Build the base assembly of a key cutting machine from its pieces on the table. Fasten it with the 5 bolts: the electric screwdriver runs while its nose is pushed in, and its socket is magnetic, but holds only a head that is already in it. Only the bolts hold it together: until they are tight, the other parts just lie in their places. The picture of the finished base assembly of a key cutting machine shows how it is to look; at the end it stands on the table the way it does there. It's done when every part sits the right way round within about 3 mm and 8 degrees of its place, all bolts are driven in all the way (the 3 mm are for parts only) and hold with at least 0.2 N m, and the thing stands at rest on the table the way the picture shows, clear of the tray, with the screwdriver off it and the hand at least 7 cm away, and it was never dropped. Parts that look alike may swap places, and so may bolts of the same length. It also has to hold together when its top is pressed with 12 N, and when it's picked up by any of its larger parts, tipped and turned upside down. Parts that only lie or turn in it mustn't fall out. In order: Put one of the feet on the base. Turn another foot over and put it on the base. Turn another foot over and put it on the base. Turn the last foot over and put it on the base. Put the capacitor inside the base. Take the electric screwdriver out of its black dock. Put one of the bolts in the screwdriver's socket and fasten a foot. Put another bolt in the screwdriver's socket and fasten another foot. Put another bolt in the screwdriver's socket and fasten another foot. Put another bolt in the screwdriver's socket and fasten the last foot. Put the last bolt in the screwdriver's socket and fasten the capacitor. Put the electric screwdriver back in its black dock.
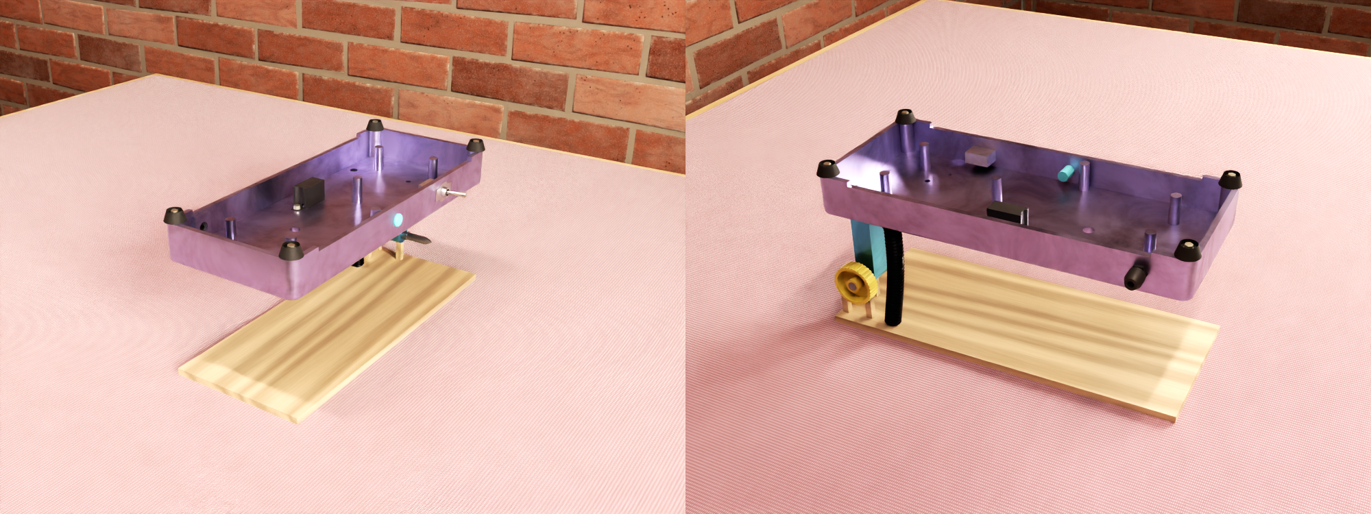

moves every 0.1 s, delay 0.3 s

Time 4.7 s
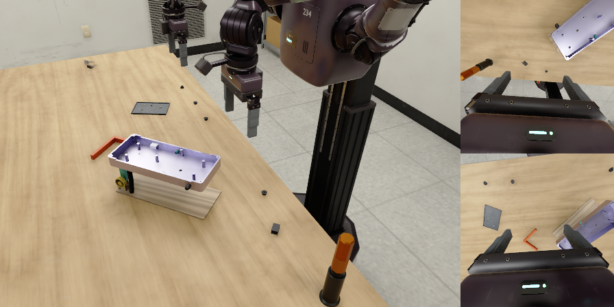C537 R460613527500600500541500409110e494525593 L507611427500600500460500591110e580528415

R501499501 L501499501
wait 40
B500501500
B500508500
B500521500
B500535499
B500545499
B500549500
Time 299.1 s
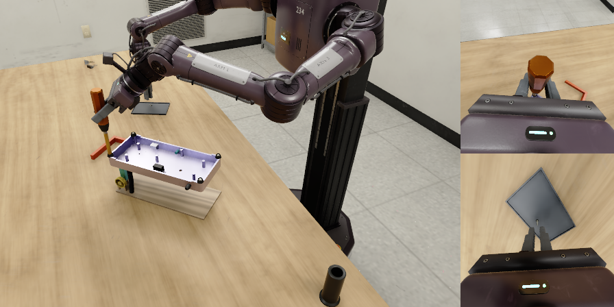C537 R415685595500600500442500419010e479592621 L411626459423564491489500599029e532596430

hold
L501505500
hold
hold
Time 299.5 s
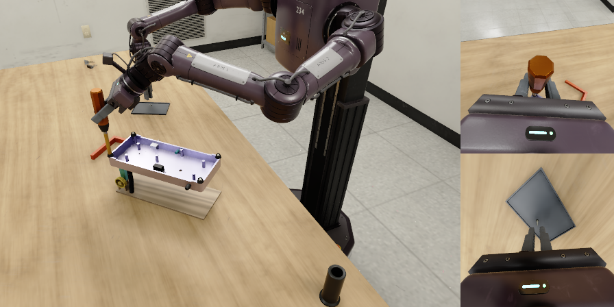C537 R415685595500600500442500419010e479592621 L410626459424564491489500599029e531596430

hold
L502505500
hold
hold
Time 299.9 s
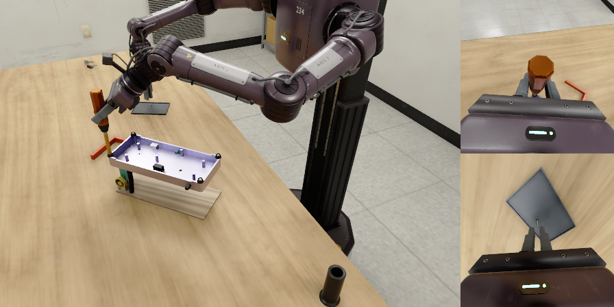C537 R415685595500600500442500419010e479592621 L410627459424564491488500599029e531596431

hold
hold
hold
hold
hold
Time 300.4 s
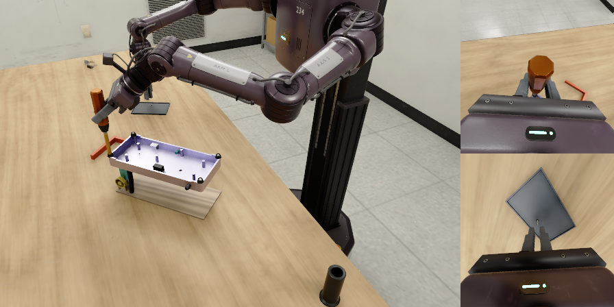C537 R415685595500600500442500419010e479592621 L411627459423564491489500599029e532596430

hold
hold
hold
hold
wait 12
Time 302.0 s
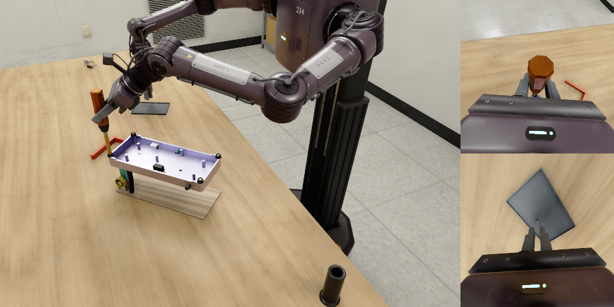C537 R415685595500600500442500419010e479592621 L411627459423564491489500599029e532596430

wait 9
R503502498500501500500 L501502500
R506505496500502500500 L501498500
R507509494500503500500 L501491500
R507511494 L501486500
R506509496500501500500 L502482500
R504506499500501501500 L503485501
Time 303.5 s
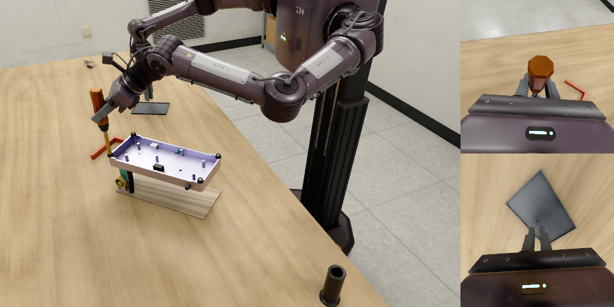C537 R416687594500600500440500420010e480593622 L410626459424564491489500599029e531596431

R503503500 L503491500
hold
R501499500
hold
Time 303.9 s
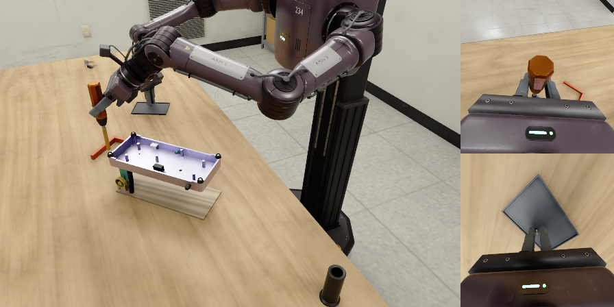C537 R417691593500600500439500421010e480595621 L410621459424564492489500599029e530594431

hold
R502500500
R502501500
R502502499
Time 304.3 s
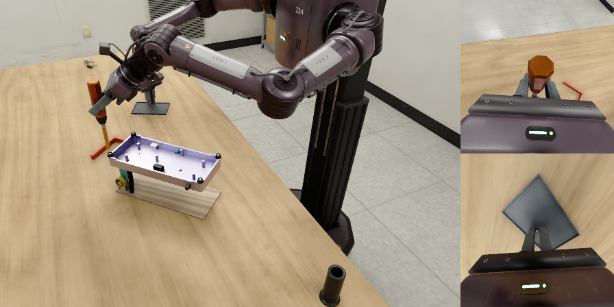C537 R417692593500600500439500421010e480595622 L410620459424564492489500599029e530594431

R502503499
R502503500
R501503501
R501502500
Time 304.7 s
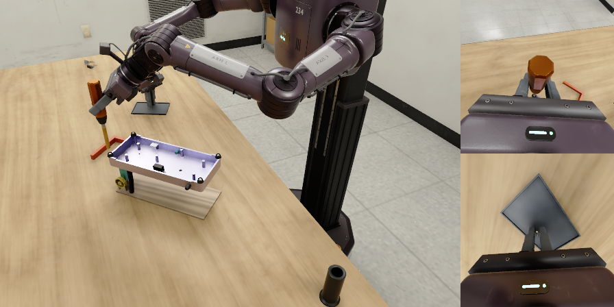C537 R417693593500600500439500421010e480595621 L410620459424564492489500599029e530594431

R502499500
hold
R501499500
hold
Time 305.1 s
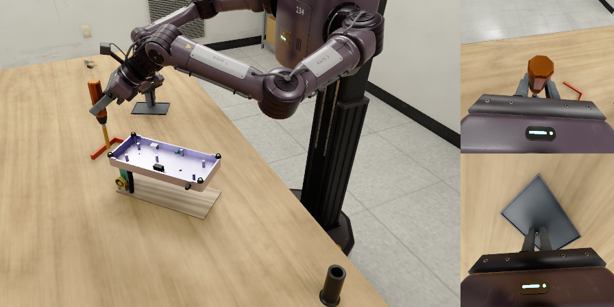C537 R417694593500600500439500421010e480596621 L411620459424564492489500599029e530594431

hold
hold
R502499499500500500490
hold
R501499500
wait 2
R502499499
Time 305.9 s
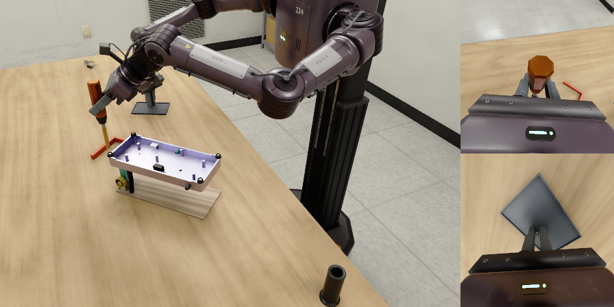C537 R417694593500600500439500421010e480596621 L410620459424564492489500599029e530594431

hold
hold
hold
hold
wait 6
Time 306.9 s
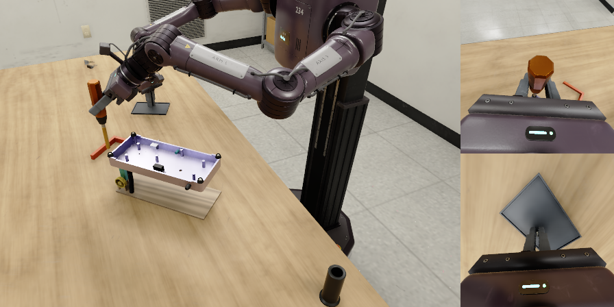C537 R417694593500600500439500421006e480596621 L410620459424564492489500599029e530594431

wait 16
R502496500
R502493499
R503494497
R504497495
R503499495
hold
hold
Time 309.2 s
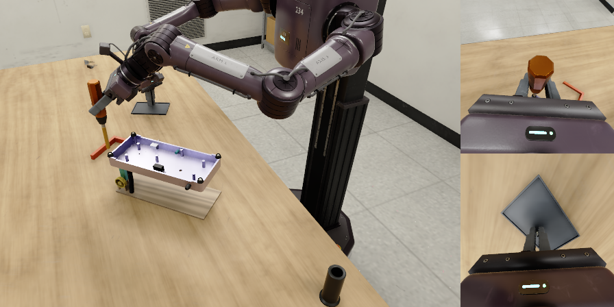C537 R418692592500600500439500421006e480595622 L410620459424564492489500599029e530594431

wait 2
R502499500
R502501500
R502503499
R502503499
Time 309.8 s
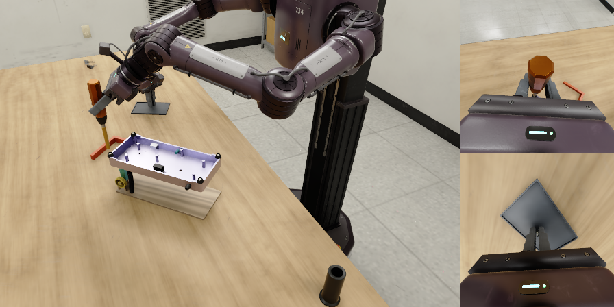C537 R418692591500600500439500421006e480595621 L410620459424564492489500599029e530594431

R502503500
R502503500
R502504500
R502499500
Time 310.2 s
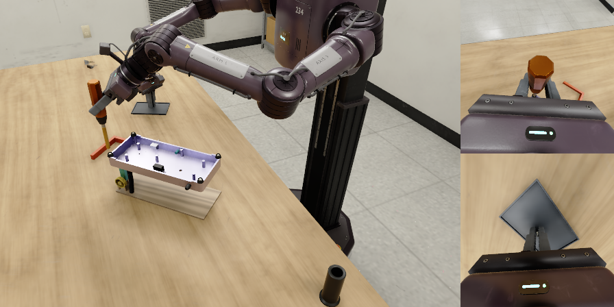C537 R418694591500600500439500421006e480596621 L410620459424564492489500599029e530594431

hold
hold
hold
hold
